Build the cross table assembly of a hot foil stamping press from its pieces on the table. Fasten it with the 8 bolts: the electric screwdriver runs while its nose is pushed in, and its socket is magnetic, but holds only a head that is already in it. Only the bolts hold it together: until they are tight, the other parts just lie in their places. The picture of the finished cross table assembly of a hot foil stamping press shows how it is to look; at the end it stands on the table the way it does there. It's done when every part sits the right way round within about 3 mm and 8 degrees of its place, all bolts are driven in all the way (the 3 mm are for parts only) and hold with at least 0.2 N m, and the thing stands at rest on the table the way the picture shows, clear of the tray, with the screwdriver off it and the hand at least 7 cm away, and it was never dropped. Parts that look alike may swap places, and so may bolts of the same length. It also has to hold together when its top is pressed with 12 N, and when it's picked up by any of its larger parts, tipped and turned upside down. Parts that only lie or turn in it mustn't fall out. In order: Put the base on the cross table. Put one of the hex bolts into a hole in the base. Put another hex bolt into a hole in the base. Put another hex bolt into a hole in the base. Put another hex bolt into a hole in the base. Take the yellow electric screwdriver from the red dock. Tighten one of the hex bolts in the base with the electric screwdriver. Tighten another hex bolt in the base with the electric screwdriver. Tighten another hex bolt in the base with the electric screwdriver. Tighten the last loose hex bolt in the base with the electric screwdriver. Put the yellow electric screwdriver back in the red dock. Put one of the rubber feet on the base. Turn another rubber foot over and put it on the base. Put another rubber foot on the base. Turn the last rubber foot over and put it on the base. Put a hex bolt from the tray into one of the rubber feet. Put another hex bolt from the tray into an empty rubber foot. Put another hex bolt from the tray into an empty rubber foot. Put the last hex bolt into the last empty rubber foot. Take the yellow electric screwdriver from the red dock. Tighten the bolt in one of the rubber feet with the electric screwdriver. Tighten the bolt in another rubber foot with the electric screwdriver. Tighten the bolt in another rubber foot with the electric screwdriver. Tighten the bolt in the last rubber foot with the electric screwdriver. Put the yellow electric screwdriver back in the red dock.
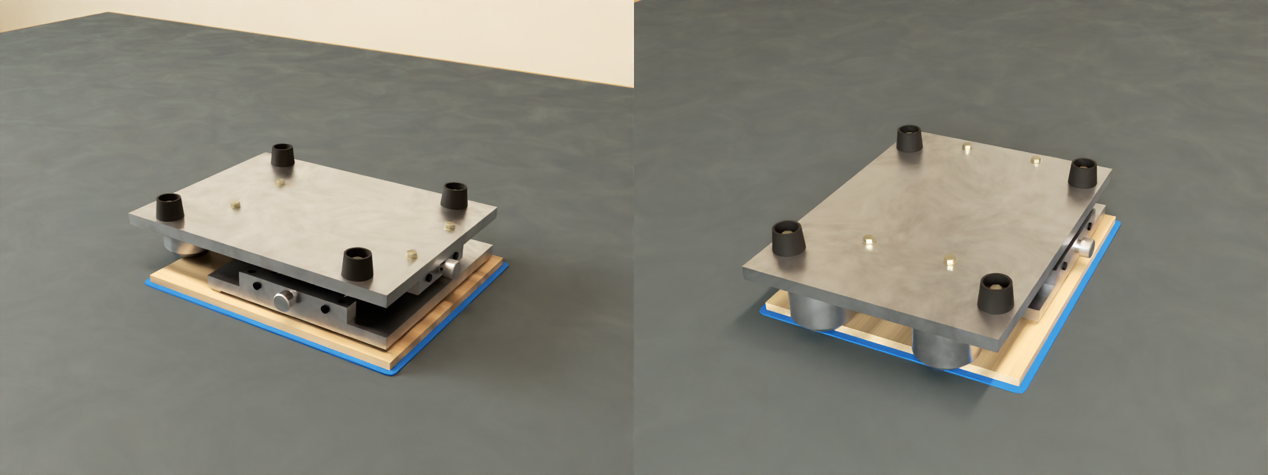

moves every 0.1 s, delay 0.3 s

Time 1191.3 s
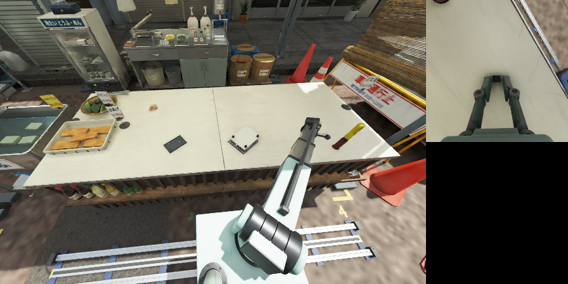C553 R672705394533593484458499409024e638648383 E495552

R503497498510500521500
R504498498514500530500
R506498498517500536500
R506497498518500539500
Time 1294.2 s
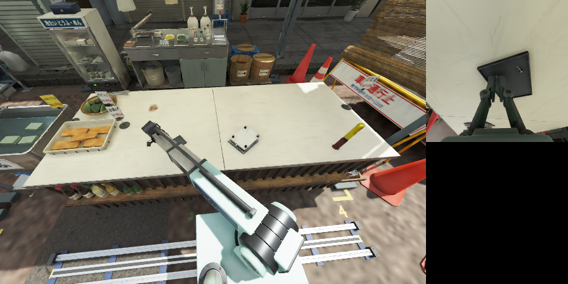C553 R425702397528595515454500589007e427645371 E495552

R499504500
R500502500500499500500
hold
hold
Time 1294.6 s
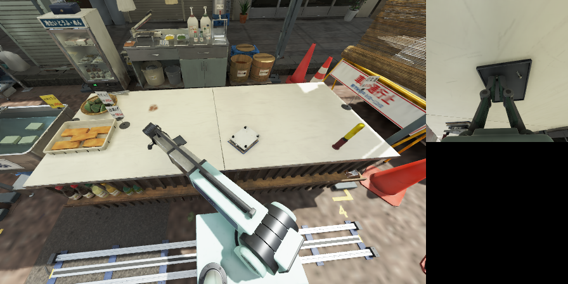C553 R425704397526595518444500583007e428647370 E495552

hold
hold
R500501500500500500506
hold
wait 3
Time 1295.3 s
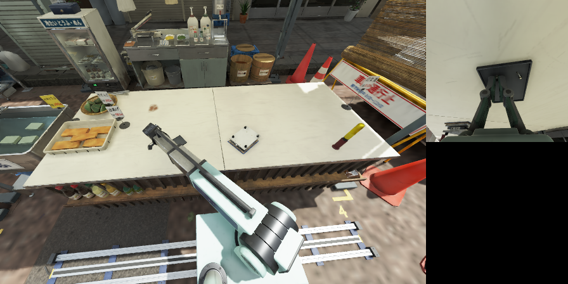C553 R425704397526595518443500582011e428647370 E495552

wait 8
R500499500501500499500
R500496500502500497500
R500493499505500492500
R499490499509500486509
R498491498514500479500
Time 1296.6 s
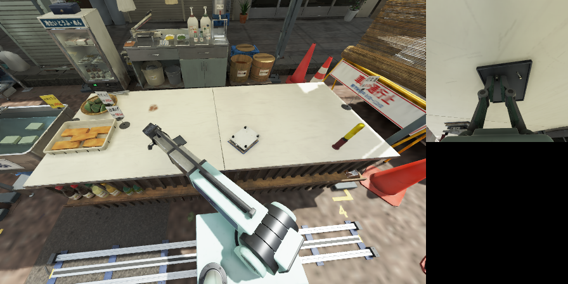C553 R425704397527594519443500582013e427647369 E495552

R496492497518500473500
R495494496521500469500
R493496496523500468500
R494498496521500470500
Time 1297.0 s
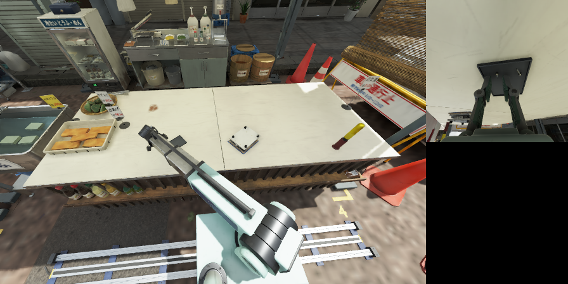C553 R425701396544585529443501582022e418649364 E495552

R494500497519500473500
R496501498514500480500
R497502499509500487500
R499502499505500493500
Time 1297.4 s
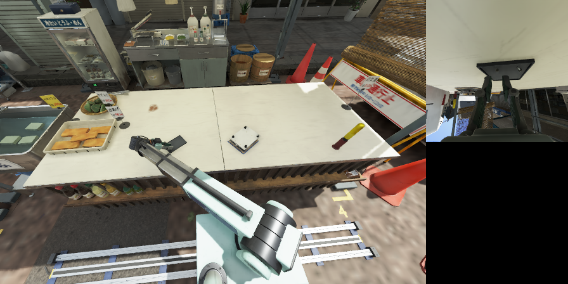C553 R423701395566561544444501583022e404662355 E495552

hold
hold
R500501500
hold
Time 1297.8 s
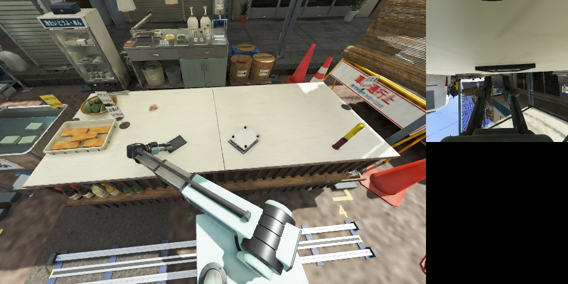C553 R422701395574545550444501583022e400669353 E495552

hold
hold
hold
hold
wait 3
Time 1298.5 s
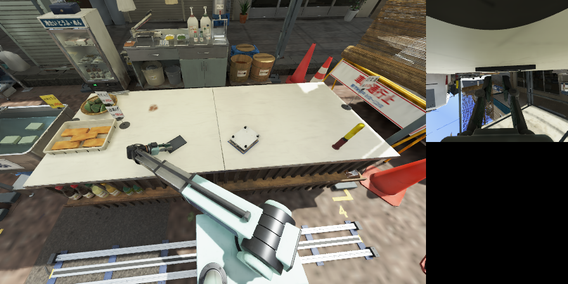C553 R422701395574545550444501583022e400669353 E495552

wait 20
R500500500500500500491
R500501500
R500502500
R500504500
R501506500500501500500
R501508500
R501509500
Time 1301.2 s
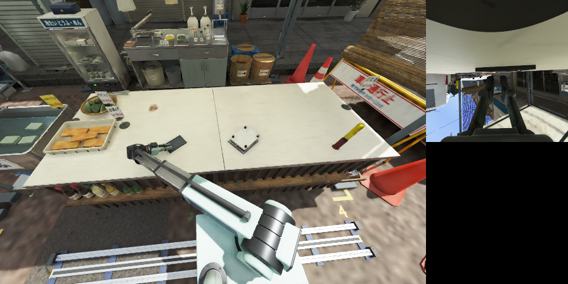C553 R422702395574545550444501583013e400670353 E495552

R500507501
R500505501
hold
R500502500500500500494
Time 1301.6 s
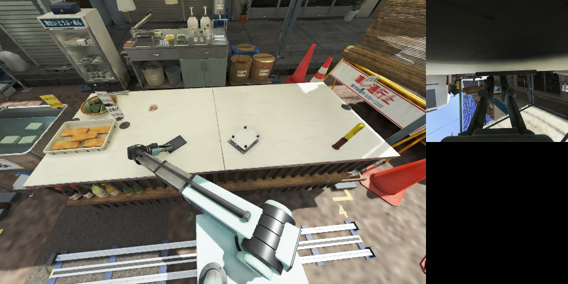C553 R422704395575545550444501583013e400672354 E495552

R500502500500500500494
R500502500500500500494
hold
hold
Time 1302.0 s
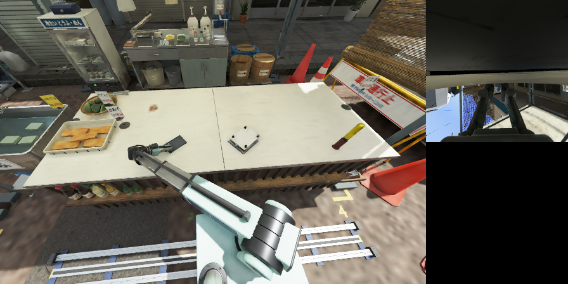C553 R422705395575544550444501583013e400672354 E495552

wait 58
R500500501
R501496501499500501500
R505489500499501503500
R517480499499503506500
R530474498498505510500
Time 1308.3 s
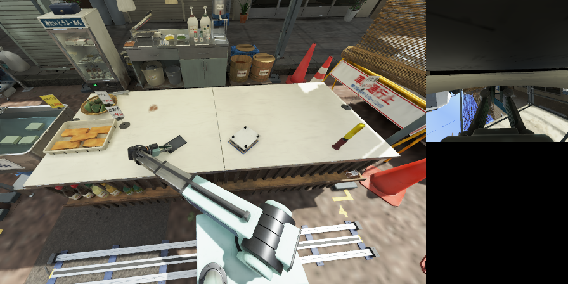C553 R422705395575544550445501583007e400672354 E495552

R546474499498507514500
R558476499497508518500
R565479497497509519500
R569482497497510520500
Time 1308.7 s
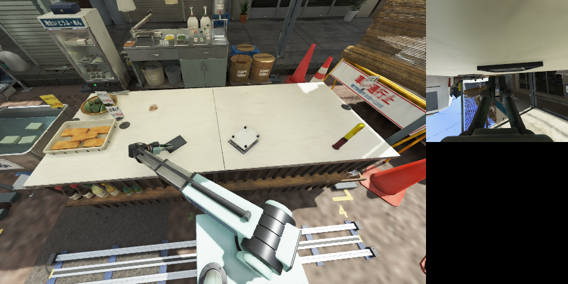C553 R430698395572552545448497586007e408662355 E495552

R569485497497510520500
R569487498497510520500
R569488498496510520500
R569489498497510520500
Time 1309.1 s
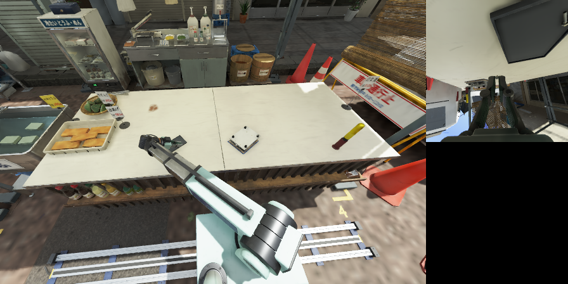C553 R451692394564568537459490591007e433649357 E495552

R568489498497510521500
R568490497497510520500
R568490497497510520500
R569492497497510520500
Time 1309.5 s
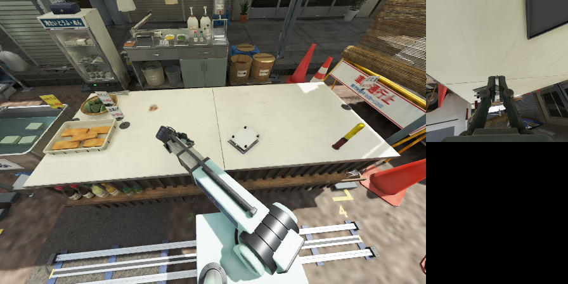C553 R470688393552580528470486594007e460638359 E495552

R570492499497510520500
R571493499497510520500
R571494499496510520500
R571494499497510520500
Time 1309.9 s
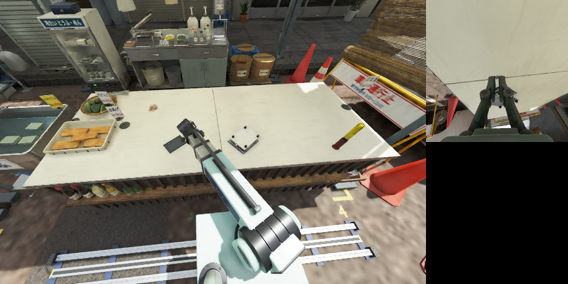C553 R491686392536591521484484597007e487631359 E495552

R571494499497510520500
R570495499497510520500
R570496499497510520500
R570497499497510520500
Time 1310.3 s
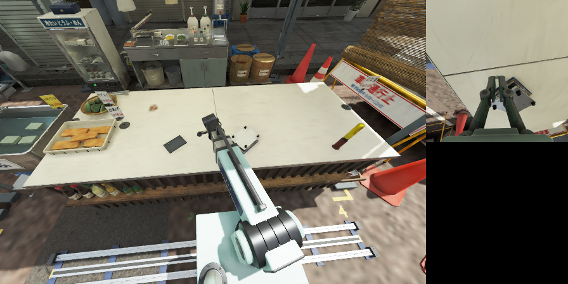C553 R517683392514598514500486599007e515627360 E495552

R570498499497510520500
R569501499497510519500
R565505500497509518500
R556510500497508516500
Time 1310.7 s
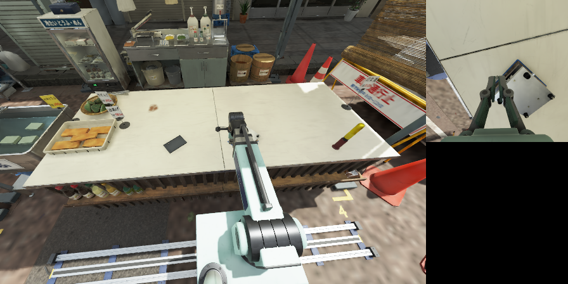C553 R536682392495599510512491599007e543625361 E495552

R542515500498506513500
R527518499498504508500
R514515500499503504500
R506511500
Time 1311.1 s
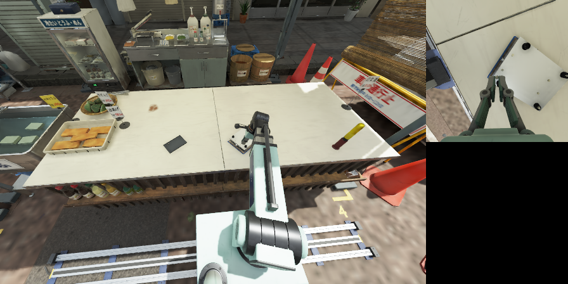C553 R556684391476597508523497597007e566629363 E495552

hold
R501503500500500500500
R500501500
hold
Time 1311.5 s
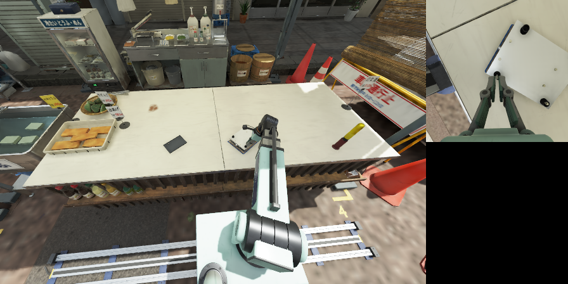C553 R561689391471595508526499597007e571633363 E495552

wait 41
R500502500
R500503500499500500500
R500504499
R500504499
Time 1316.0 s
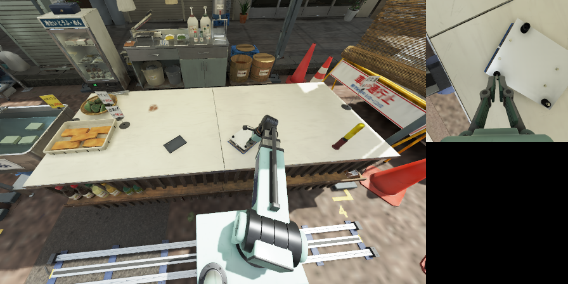C553 R561689391471595508526499597007e571633363 E495552

hold
hold
hold
hold
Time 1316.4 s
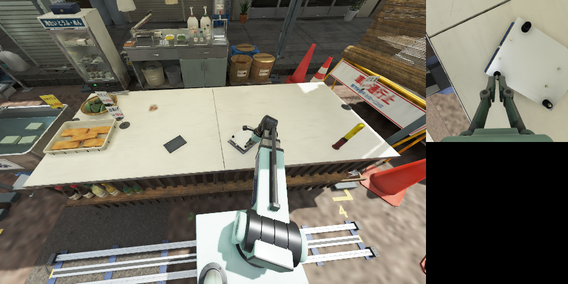C553 R561690391471595507526500597007e571634363 E495552

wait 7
R499501500
R499504500
R500506500
R500506500
hold
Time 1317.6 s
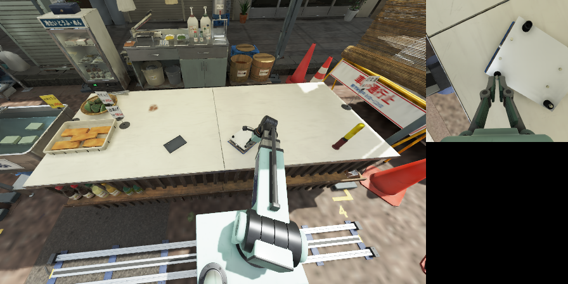C553 R561691391471596507526500597007e571634363 E495552

hold
hold
hold
hold
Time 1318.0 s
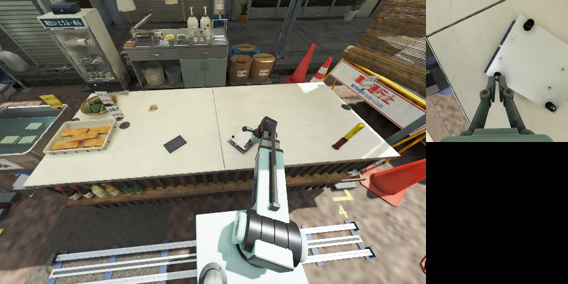C553 R561692391471595507526500597007e571635363 E495552

hold
hold
hold
hold
hold
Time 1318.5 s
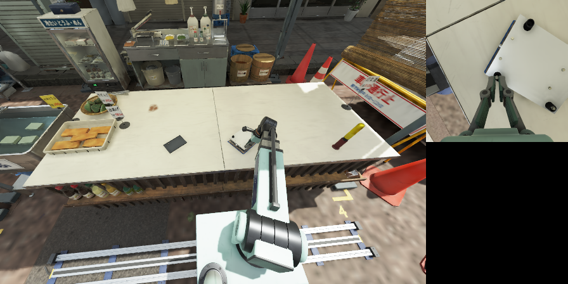C553 R561692391471596507526500597007e571635363 E495552

R500500500500500500506
hold
hold
hold
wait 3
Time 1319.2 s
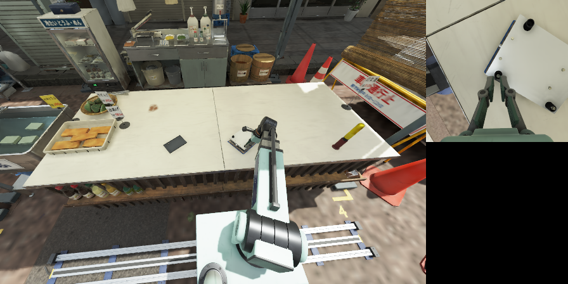C553 R561692391471596507526500597013e571635363 E495552

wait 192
R500499500
R500498500
hold
R500498500500500500515
hold
R499499500
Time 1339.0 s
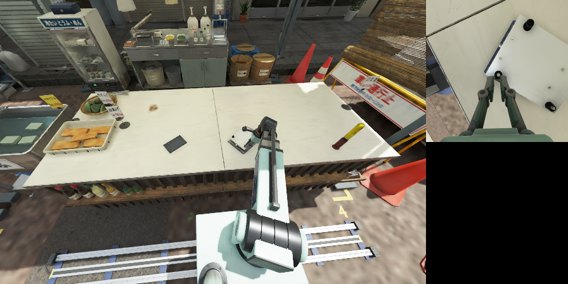C553 R561692391471596507526500597013e571635363 E495552

hold
hold
hold
hold
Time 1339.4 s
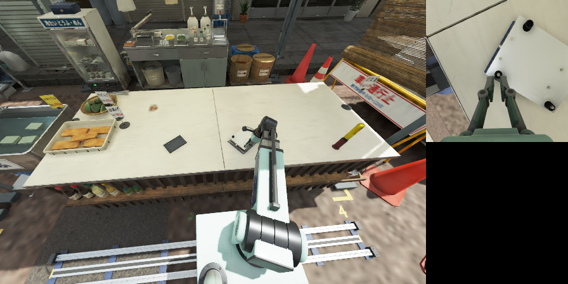C553 R561692391471596507526500597013e570635363 E495552

hold
hold
R499500501
R498500502
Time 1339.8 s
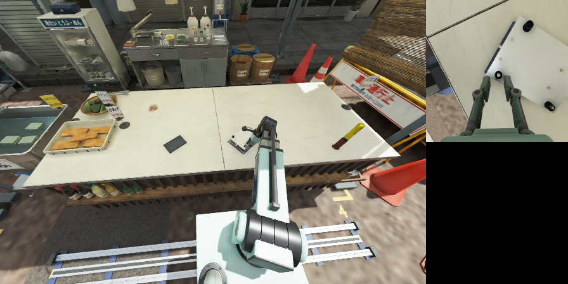C553 R561692391471596507526500597028e570635363 E495552

R497500503
R497500503
R496500503
R496500502
hold
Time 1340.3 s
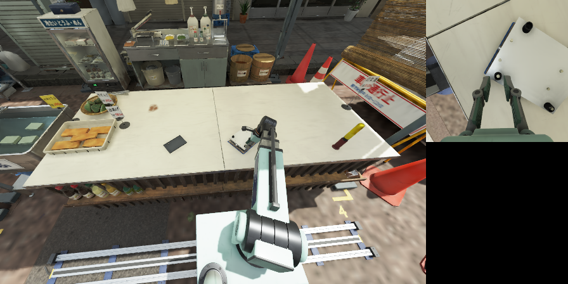C553 R560692392471596507526500597028e570635364 E495552

R497500501
hold
hold
hold
